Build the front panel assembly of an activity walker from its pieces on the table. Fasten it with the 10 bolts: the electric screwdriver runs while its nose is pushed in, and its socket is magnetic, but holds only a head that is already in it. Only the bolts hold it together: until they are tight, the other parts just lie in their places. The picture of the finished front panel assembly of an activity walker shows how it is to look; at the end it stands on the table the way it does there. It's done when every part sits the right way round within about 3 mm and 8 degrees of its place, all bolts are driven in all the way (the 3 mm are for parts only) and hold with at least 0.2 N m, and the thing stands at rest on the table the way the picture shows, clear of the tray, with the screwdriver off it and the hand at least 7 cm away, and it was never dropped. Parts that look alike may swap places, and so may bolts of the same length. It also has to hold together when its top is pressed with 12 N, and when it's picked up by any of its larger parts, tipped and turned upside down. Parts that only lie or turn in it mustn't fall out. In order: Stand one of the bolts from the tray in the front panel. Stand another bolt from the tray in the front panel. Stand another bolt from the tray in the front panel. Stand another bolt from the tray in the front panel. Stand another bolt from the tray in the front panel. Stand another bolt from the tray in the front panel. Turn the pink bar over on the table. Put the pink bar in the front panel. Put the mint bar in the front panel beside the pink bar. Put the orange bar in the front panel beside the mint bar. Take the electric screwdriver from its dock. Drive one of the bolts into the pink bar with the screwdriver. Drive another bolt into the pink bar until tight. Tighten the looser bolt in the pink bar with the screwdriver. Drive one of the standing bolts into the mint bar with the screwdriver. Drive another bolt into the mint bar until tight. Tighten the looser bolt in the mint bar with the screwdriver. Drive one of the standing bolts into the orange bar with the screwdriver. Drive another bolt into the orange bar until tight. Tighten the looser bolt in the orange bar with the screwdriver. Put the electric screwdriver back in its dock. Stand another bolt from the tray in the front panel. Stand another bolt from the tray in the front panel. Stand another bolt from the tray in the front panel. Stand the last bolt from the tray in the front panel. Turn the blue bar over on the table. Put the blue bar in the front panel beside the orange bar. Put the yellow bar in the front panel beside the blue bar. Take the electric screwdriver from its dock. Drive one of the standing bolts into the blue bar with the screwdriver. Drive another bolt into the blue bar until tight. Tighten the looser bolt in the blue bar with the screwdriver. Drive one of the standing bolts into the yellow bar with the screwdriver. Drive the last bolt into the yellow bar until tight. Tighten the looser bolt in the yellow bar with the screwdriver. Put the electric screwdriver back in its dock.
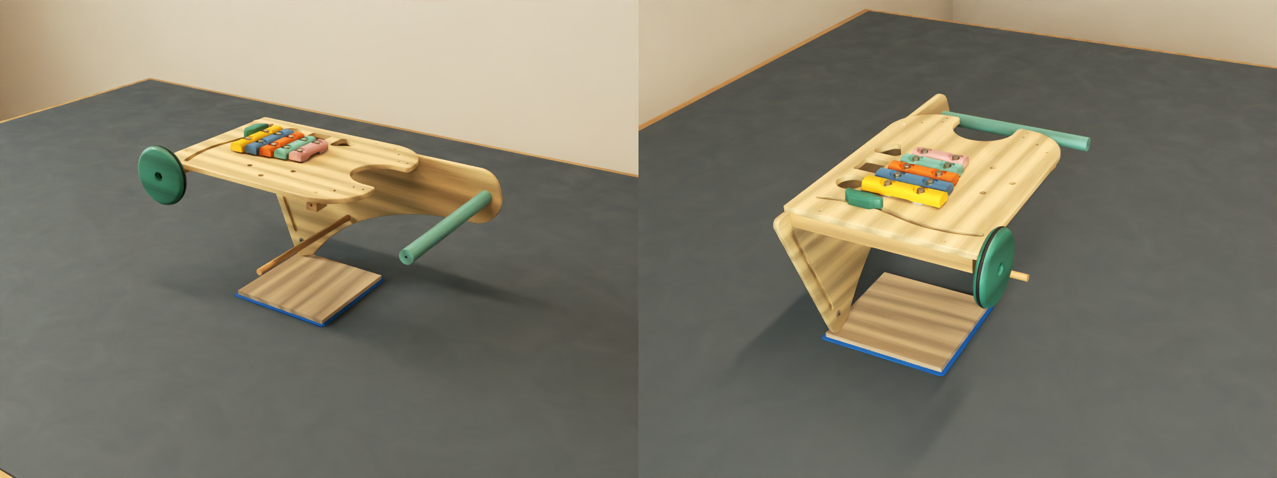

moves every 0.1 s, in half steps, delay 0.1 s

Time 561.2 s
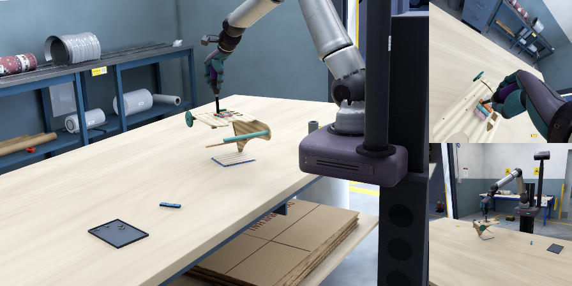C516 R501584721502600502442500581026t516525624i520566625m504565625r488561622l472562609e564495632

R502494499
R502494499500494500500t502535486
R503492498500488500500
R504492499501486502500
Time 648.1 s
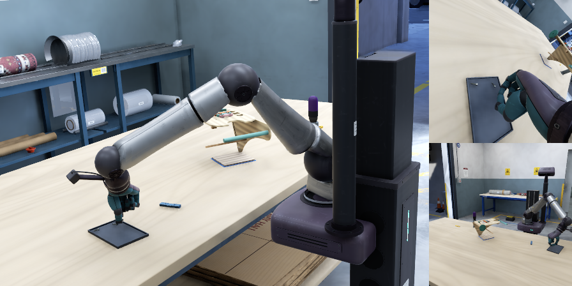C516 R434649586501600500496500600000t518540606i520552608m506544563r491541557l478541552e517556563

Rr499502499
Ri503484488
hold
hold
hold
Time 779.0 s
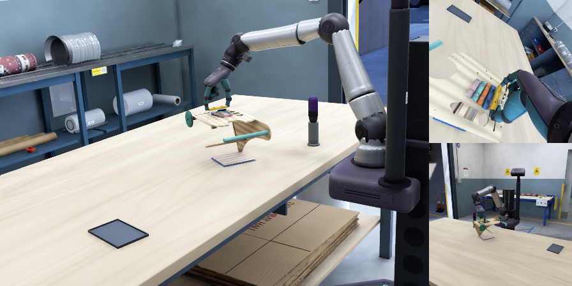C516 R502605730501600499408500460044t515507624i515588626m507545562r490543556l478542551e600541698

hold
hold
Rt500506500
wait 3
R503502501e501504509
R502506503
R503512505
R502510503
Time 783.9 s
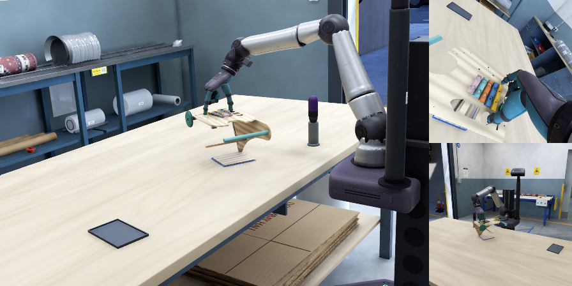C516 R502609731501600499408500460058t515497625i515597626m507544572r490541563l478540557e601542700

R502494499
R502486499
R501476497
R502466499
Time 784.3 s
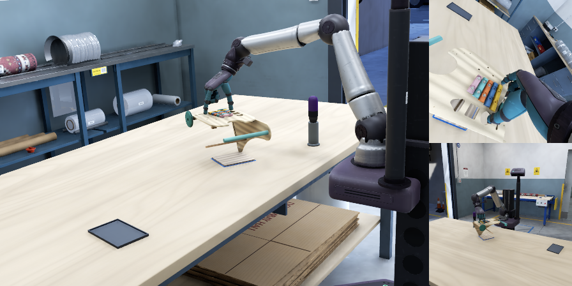C516 R502608731501600499408500460059t515497625i515597626m507543574r490541566l479539559e601542700

R503462501
R503470501
R503482501
hold
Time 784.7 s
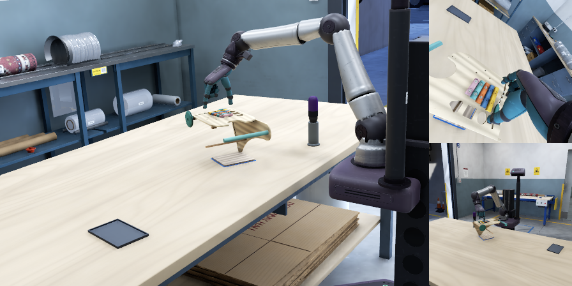C516 R502603731500600500408500460059t515497625i515597626m507543574r490541566l479539559e601541699

hold
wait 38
R502496499
R502488499e498490501
R502476499e498478501
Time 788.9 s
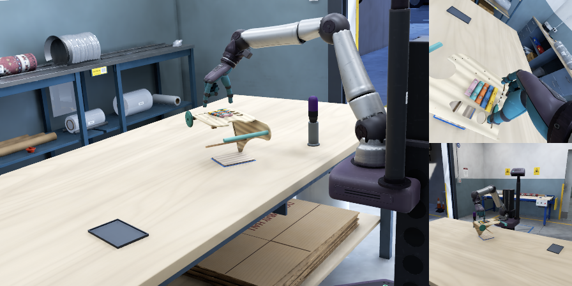C516 R502602731501600499408500460059t515497625i515597626m507543574r490541566l479539559e601541699

R502462499e498462501
R502450499e498450501
R503438501e498438501
R503426501e498428501
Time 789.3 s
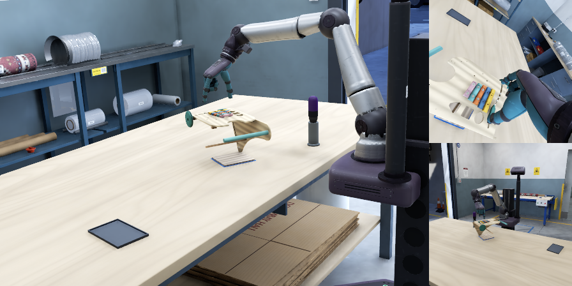C516 R502596731501600499408500460059t515497625i515597626m507543574r490541566l479539559e601536699

R503418501e498418501
R502412499e499408503
R502410499e499398506
R502410499e498388508
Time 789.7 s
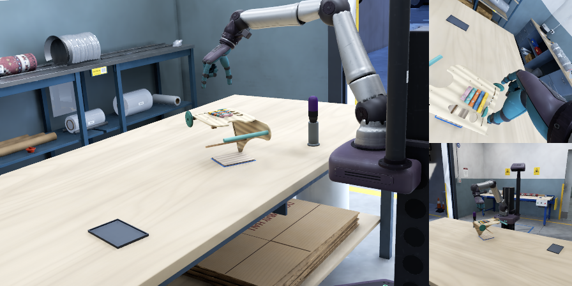C516 R502583731500600500408500460059t515497625i515597626m507543574r490541566l479539559e601525698

R502414499e498382511
R502420499e497378514
R501428502e499376517
R501436502e498380518
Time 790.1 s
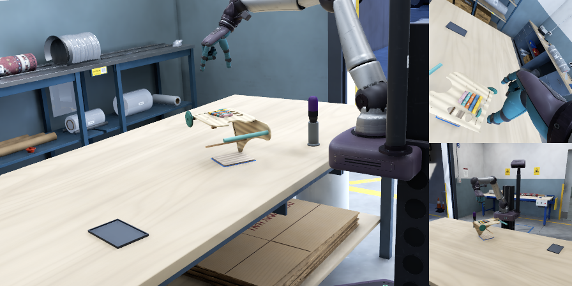C516 R502568730500600500408500460059t515497625i515597626m507543574r490541566l479539559e601515697

R501448502e499388520
R500462500e499400520
R500478500e499418520
Re499436517
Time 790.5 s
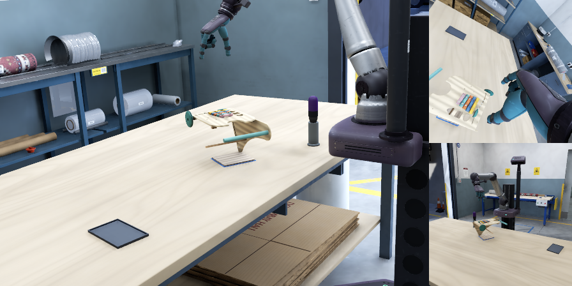C516 R502558731500600500408500460059t515497625i515597626m507543574r490541566l479539559e601505697

Re499454513
hold
hold
hold
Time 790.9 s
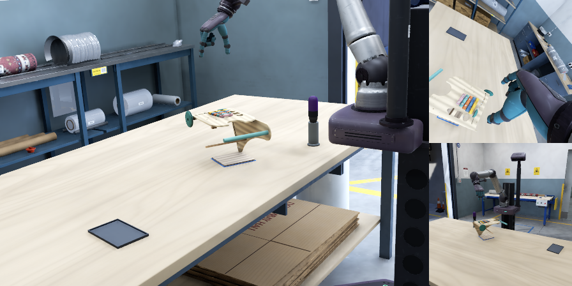C516 R502557731501600499408500460059t515497625i515597626m507543574r490541566l479539559e601497699

hold
hold
hold
B499505500
B498515500
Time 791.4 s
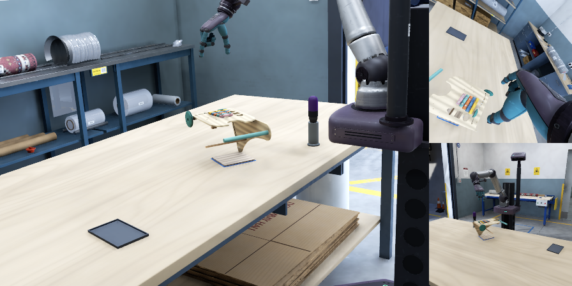C516 R502557731500600499408500460059t515497625i515597626m507543574r490541566l479539559e601497699

B496528500
B493540500
B491549499
B490557499
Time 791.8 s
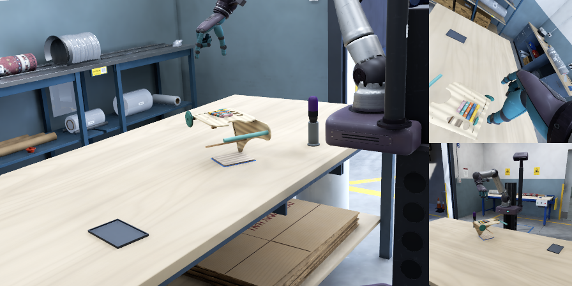C516 R497558722500600499408500460059t515497625i515597626m507543574r490541566l479539559e596496690

B490562500
B490565500
B490564499
B490561499
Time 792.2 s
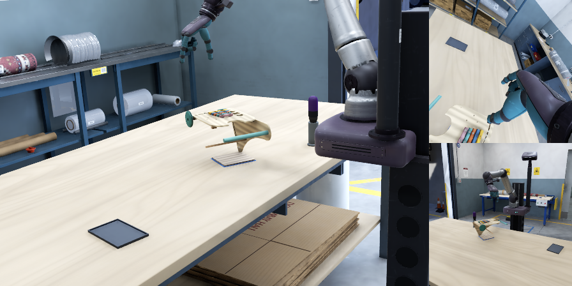C516 R485557698500600499408500460059t515497625i515597626m507543574r490541566l479539559e584496667

B490556500
R506498501 B491548500
B493538500
R505498504500500500500 B496527500
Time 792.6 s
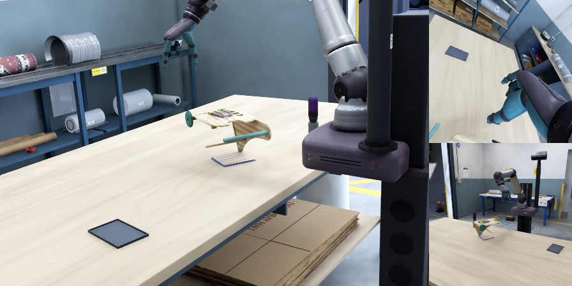C516 R474557676501600500408500460059t515497625i515597626m507543574r490541566l479539559e573496645

B498515500
hold
hold
hold
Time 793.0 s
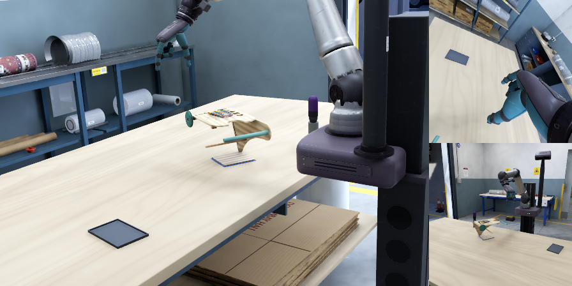C516 R470557670501600500408501460059t515497625i515597626m507543574r490541566l479539559e569497638

R502498496
hold
hold
hold
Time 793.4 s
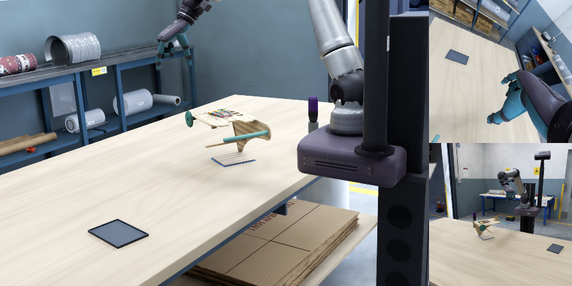C516 R470557670501600500408501460059t515497625i515597626m507543574r490541566l479539559e569496638

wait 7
Rt500499500i501501500m499500502
Rt500497500i502503500m499501514r500499505l500499502
Rt500494499i504506499m498515536r499503529l501496514
Rt500493499i505507499m498545547r496529551l498512540
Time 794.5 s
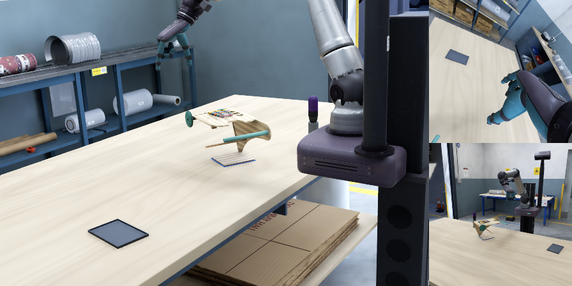C516 R470557670501600500408501460062t515494625i516599626m506543583r490540569l479538561e569496638

Rt500494499m499554535r494562548l494546546
Rm500546515r497558527l490566527
Ri501501500m500525502r501533506
Rm500511500r502515498l499523494
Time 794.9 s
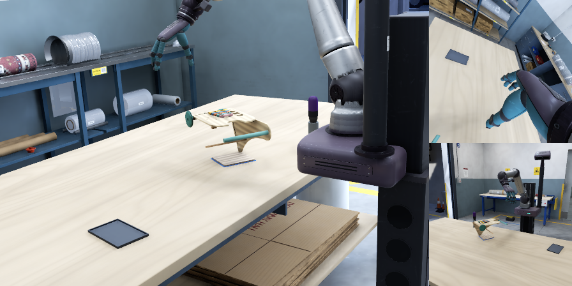C516 R470557670501600500408501460096t515488623i521605624m504599626r486597624l472589609e569496638

Rl501508496
hold
hold
R511498505500502500500
R528494517500506500500
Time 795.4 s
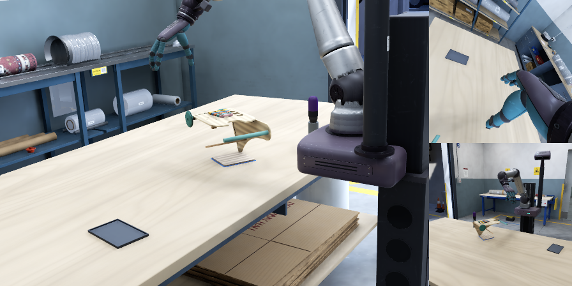C516 R470557670501600500408501460096t515488623i521605624m504606626r487606622l472604603e569496638

R554498534500514500500t500516502i500489501m500490500r500490500l501492504
R576508550500524500500t500517502i500488501m500489500r500489500l501491504
R593520561500532500500t500516501i500487500m500489500r500489500l501492504
R602530567500536500500t500504500i500492500m500489500r500490500l500494503
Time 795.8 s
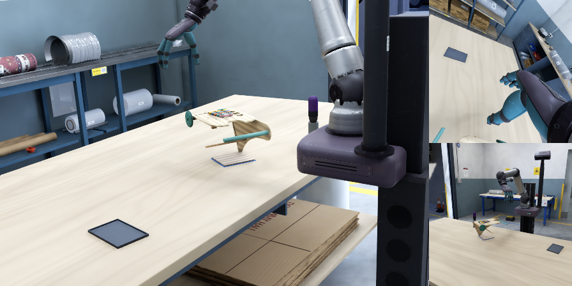C516 R477558675501600500406501467083t515499625i521596626m504598626r487598622l472598606e573494636

R606534569500536500500t500503500i500496500m500496500r500496500l500494502
R606536569500536500500t500501500i500497500m500495500r500496500l500497501
R606536569500536500500t500505500i500499500m500501500r500498500l500498501
R608534570500536500500t500509500i500498500m500500499
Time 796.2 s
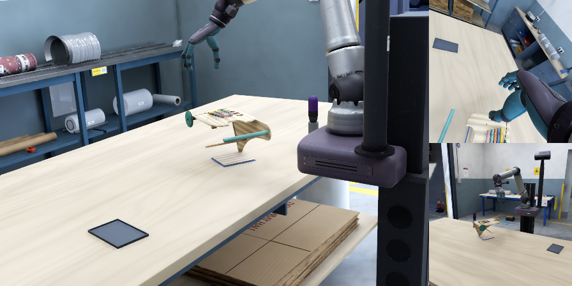C516 R495563687500600499401500488068t515506625i521588626m504590626r487590622l473590609e582491632

R608534570500536500500t500509499i500497500m500500499
R608534570500536500500t500497500i500500499m500498500
R606536569502536499500i500501500
R606536569502536499500
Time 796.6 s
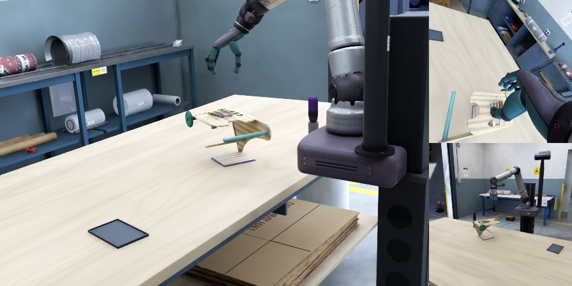C516 R513569699500600499400500510059t515513624i521586625m504589625r487588622l472590609e587490630

R607536568502538499500
R609534567500538500500
R609532567500536500500
R606532567500536500500
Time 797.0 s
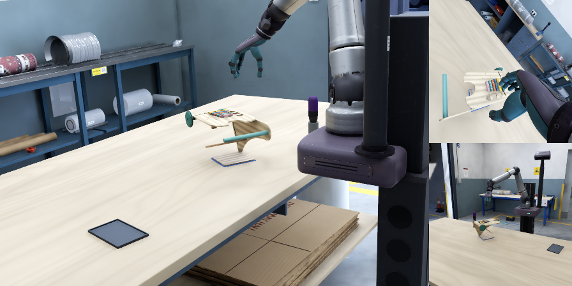C516 R531576711500600499405500532066t515507625i521587625m504588625r487588622l472590609e590490631

R605532568502536499500
R604534570500536500500
R602534572500536500500
R603536573500538500500
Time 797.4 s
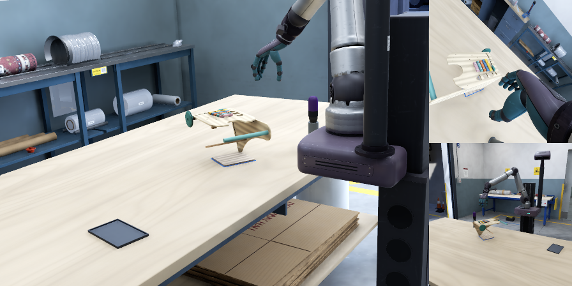C516 R549582723500600499414500551066t515507625i521587625m504588625r487588622l472590609e593492635

R601536570502538499500
R603534566502536499500
R604532563502536499500
R602532564502536499500
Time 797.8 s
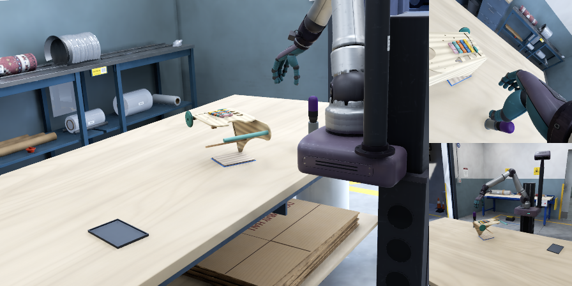C516 R567588736500600499428501569066t515507625i521587625m504588625r487588622l472590609e596495642

R594532563500534500500
R583530558500530500500
R570528547500524500500
R554526534502518499500
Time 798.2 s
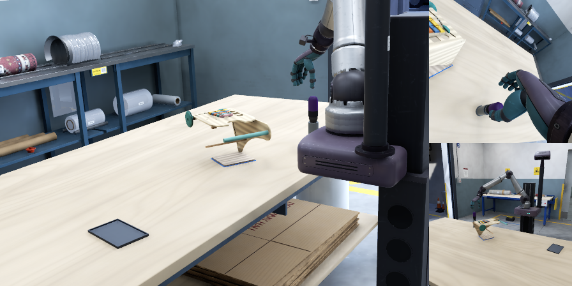C516 R584594747500600499443501582066t515507625i521587625m504588625r487588622l472590609e599500649

R536520522
R518512510502506499500
R508504502
hold
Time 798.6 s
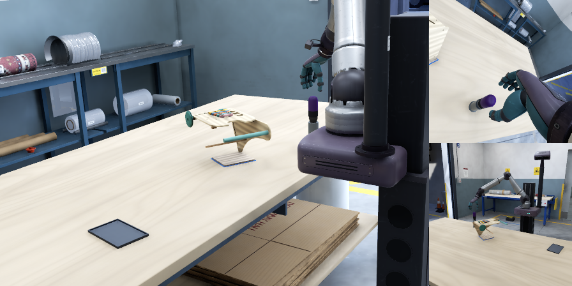C516 R591598752500600499450501587066t515507625i521587625m504588625r487588622l472590609e601503653

R501500497
hold
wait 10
R499516496
R498542497
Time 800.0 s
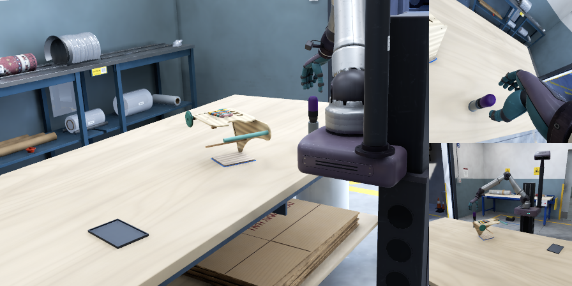C516 R591598752500600499450501587066t515507625i521587625m504588625r487588622l472590609e601504654

R497568495
R498582497
R499584496
R499574496
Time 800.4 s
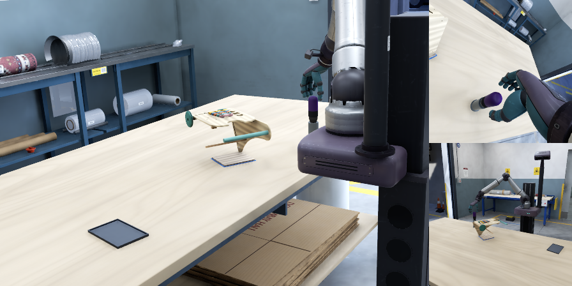C516 R591608752500600499450501587066t515507625i521587625m504588625r487588622l472590609e603507657

R498558497
R498542497
R501528497
R501516497
